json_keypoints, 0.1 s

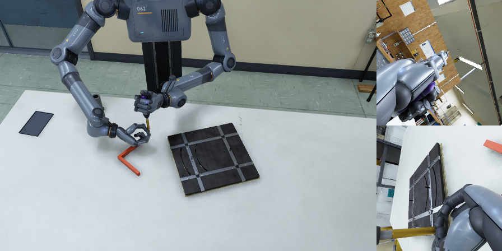R 490 -63 91, -42 91 6, 73 38 -57, 0, tips 17 40 107, 24 51 109, 6 44 68, -13 42 60. L 481 -118 275, -5 -96 28, -97 -1 -23, 0, tips 69 -94 79, 25 -46 84, 6 -35 71, -13 -36 71. Base. Camera 1411 43 1087, -69 5 -73, 7 100 0
{"right": {"points": [540.3, -171.3, 83.9, 482.6, -66.4, 96.8, 497.1, -58.9, 85.4], "thumb": [17.3, 40.3, 107.0], "index": [24.3, 50.7, 108.9], "middle": [5.6, 44.4, 67.8], "ring": [-13.4, 41.5, 59.8]}, "left": {"points": [487.3, -2.9, 241.5, 471.1, -117.9, 273.1, 490.6, -117.6, 277.8], "thumb": [68.9, -94.1, 79.1], "index": [24.6, -46.2, 83.8], "middle": [5.6, -34.7, 71.4], "ring": [-12.7, -36.5, 71.2]}, "base": [0.0, 0.0, 0.000]}

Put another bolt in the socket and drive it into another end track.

{"right": {"points": [552.8, -164.3, 84.8, 482.7, -67.2, 97.7, 496.3, -58.0, 86.2], "thumb": [18.3, 43.8, 105.0], "index": [24.3, 48.1, 107.0], "middle": [5.6, 44.5, 67.8], "ring": [-13.2, 41.5, 59.7]}, "left": {"points": [487.0, -2.7, 242.0, 470.8, -117.9, 273.3, 490.2, -117.6, 277.9], "thumb": [67.2, -95.3, 79.3], "index": [24.6, -45.6, 81.7], "middle": [5.6, -36.9, 67.6], "ring": [-12.8, -37.8, 67.4]}, "base": [0.0, -0.1, 0.000]}
